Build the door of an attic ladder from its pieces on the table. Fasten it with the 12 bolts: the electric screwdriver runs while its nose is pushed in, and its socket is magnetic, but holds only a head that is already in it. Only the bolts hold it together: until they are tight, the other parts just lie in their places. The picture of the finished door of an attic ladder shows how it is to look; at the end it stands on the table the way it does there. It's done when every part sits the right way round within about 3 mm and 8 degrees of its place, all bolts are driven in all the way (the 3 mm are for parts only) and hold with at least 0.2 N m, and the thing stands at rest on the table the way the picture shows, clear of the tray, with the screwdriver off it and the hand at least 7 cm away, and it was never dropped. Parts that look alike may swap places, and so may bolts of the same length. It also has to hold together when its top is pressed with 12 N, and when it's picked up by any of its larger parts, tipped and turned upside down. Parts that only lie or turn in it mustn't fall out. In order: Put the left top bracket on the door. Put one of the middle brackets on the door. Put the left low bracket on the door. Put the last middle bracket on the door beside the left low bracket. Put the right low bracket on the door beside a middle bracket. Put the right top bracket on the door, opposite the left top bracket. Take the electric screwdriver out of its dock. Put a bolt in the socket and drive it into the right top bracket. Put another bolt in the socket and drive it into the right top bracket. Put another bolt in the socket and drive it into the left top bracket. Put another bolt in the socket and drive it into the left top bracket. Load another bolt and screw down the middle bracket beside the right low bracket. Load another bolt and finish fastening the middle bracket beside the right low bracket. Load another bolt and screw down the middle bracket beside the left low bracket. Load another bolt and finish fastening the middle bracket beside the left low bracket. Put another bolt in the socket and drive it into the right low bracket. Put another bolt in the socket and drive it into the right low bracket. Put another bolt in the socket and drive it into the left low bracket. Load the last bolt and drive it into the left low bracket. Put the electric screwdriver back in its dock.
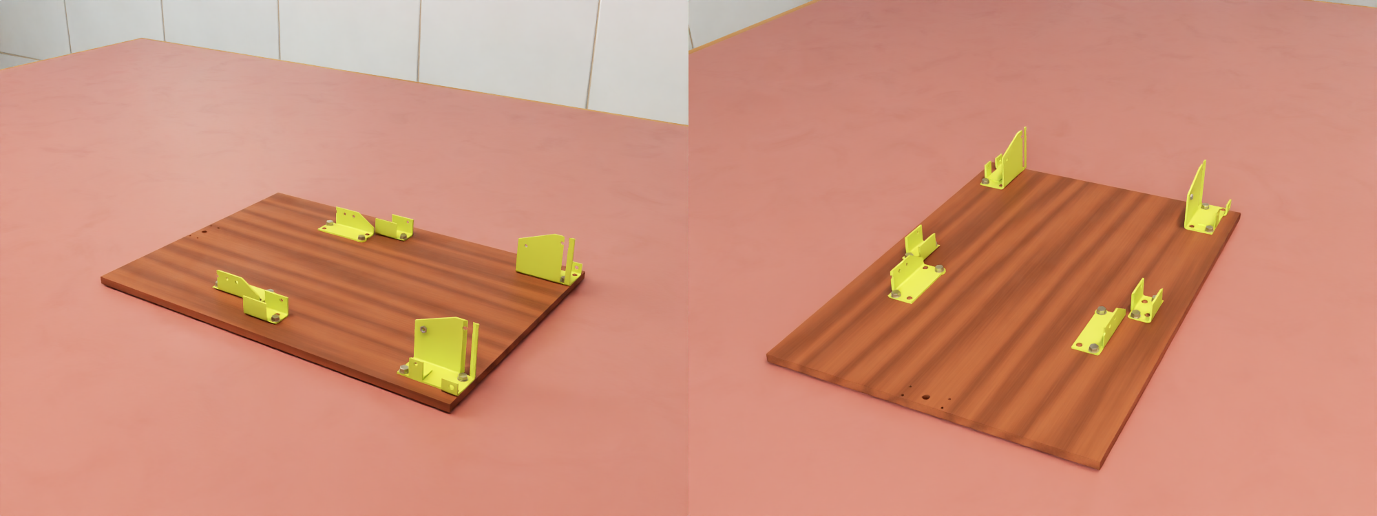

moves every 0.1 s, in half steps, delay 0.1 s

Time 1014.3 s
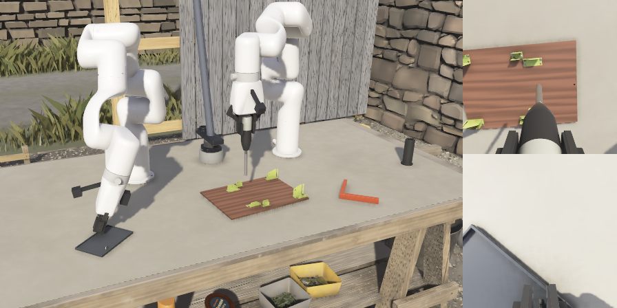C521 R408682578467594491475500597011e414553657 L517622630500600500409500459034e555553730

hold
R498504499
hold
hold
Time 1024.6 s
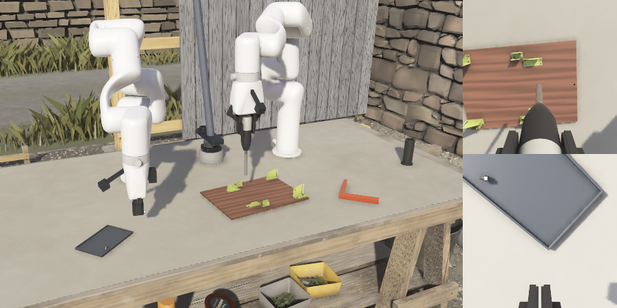C521 R442668580503600507471494596002e419551663 L517622630500600500409500459034e555553730

R607498529515496460500
R607496534514496462500
R607496538513496459500e494506485
R604496544512496461500
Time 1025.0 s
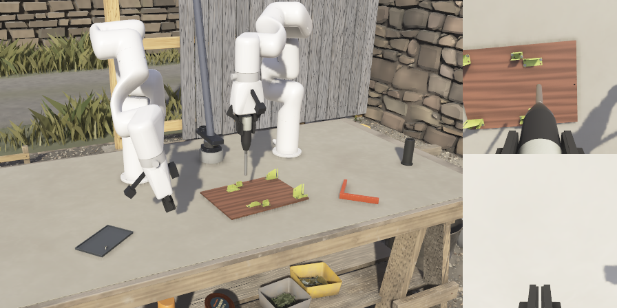C521 R465667586529594517466493594002e419552660 L517622630500600500409500459034e555553730

R598496550512498461500
R598492554511496463500
R594490557511496463500
R592492557511498463500
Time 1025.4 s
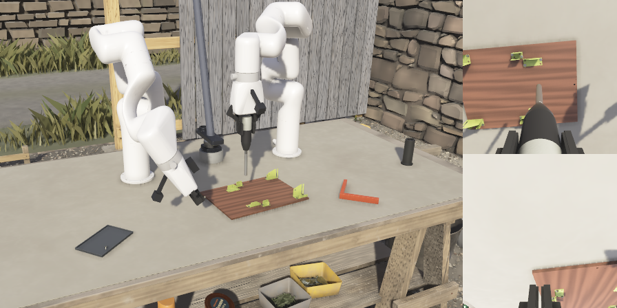C521 R485665597551582525462495592002e419553658 L517622630500600500409500459034e555553730

R586500559511498463500
R580510558509498466500
R577516559509498471500e493518459
R567514553506500481500
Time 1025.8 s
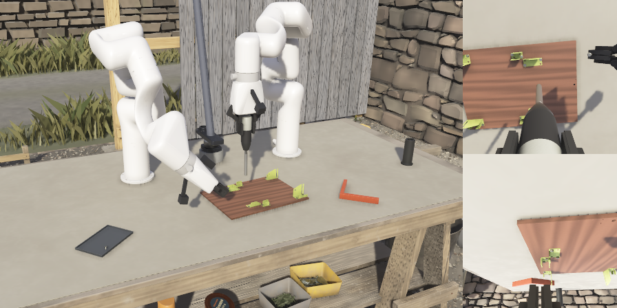C521 R503666608569565532459498591002e419555652 L517622630500600500409500459034e555553730

R553510541502502488500
R540504531501500494500
R524502522
R511498509
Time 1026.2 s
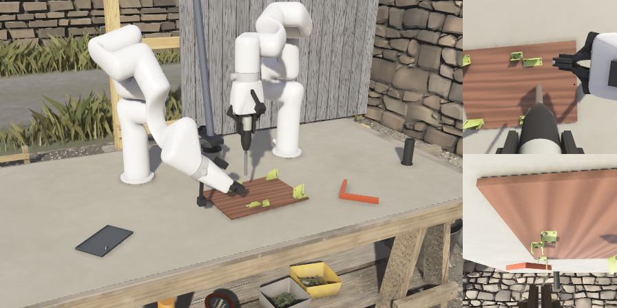C521 R513667616574558534459499591002e420557650 L517622630500600500409500459034e555553730

hold
hold
hold
R500500500
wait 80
R500500504 L500498500500496500500
R499498513 L500498500500492500500
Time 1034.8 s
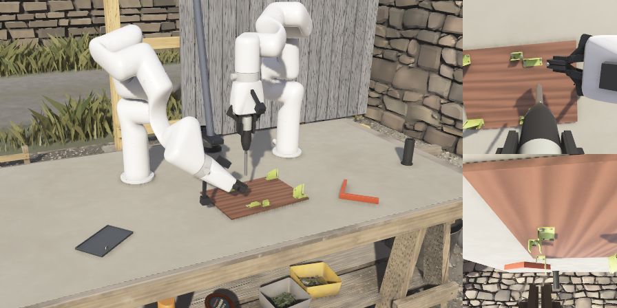C521 R514667617574558534459499591002e420557650 L517622630500600500409500459034e555553730

R500496525 L500496500500488500500
R499494536 L500496500500488500500
R499494538 L498498499500490500500
R500492534
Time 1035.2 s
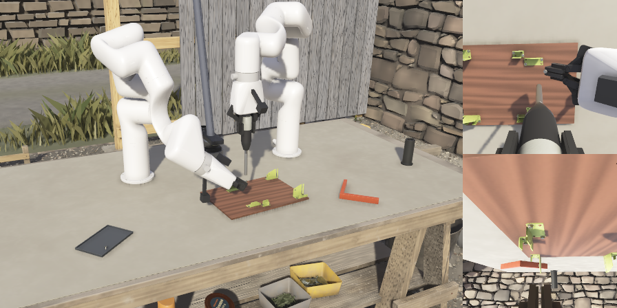C521 R514666623574559534459499591002e421554655 L517622630500600500412500452034e555553730

R498494524 L500498500
R498496515501500498500
R499498506
hold
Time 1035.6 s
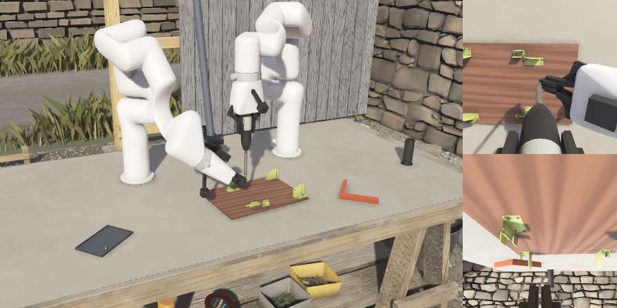C521 R514665627574558533459500591002e422553659 L517622630500600500413500451034e555553730

R499500502
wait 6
R500498500
R500494500
R500494500
